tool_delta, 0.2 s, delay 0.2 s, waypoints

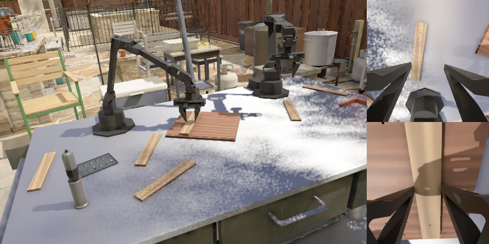R -6 545 1229, 0 100 0, -96 0 27, 41. L 463 383 1308, 0 100 -9, -100 0 7, 54. Camera 574, -3 41 91, 100 8 0

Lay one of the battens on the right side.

R500500500500500499513 L500500500499500500500
